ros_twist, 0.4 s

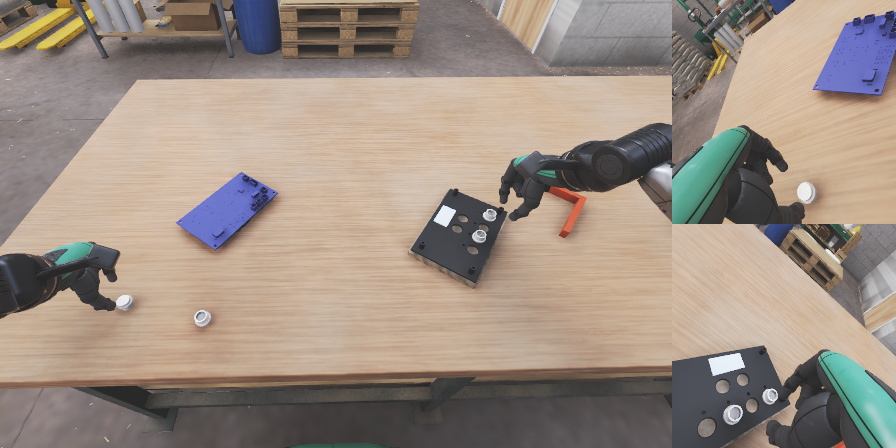R 527 -330 101, 0 0 -100, 100 4 0, 14, tips 15 26 124, 16 68 125, 6 43 73, -10 41 63, -22 40 56. L 399 362 54, 0 0 -100, -94 -34 0, 23, tips 15 -20 125, 15 -74 126, 7 -43 74, -10 -40 66, -21 -39 59. Base. Head -1 42. Camera 143 -2 516, 64 -2 -77, -2 -100 0

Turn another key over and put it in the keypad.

right_twist: {linear: {x: 0.004, y: -0.017, z: 0.020}, angular: {x: 0.00, y: -0.01, z: 0.08}}
right_gripper: {position: 0.014}
right_thumb: {thumb_x: 0.000, thumb_y: 0.000, thumb_z: 0.000}
right_index: {index_x: 0.000, index_y: 0.000, index_z: 0.000}
right_middle: {middle_x: 0.001, middle_y: 0.003, middle_z: 0.004}
right_ring: {ring_x: 0.000, ring_y: -0.003, ring_z: 0.006}
right_little: {little_x: 0.001, little_y: 0.000, little_z: 0.007}
left_twist: {linear: {x: -0.002, y: -0.003, z: -0.006}, angular: {x: 0.00, y: -0.01, z: 0.03}}
left_gripper: {position: 0.023}
left_thumb: {thumb_x: 0.000, thumb_y: 0.000, thumb_z: 0.000}
left_index: {index_x: 0.000, index_y: 0.000, index_z: 0.000}
left_middle: {middle_x: 0.000, middle_y: 0.000, middle_z: 0.000}
left_ring: {ring_x: 0.000, ring_y: 0.000, ring_z: 0.000}
left_little: {little_x: 0.000, little_y: 0.000, little_z: 0.000}
cmd_vel: {linear: {x: 0.000, y: 0.000}, angular: {z: 0.000}}
head: {pan: 0.00, tilt: 0.00}
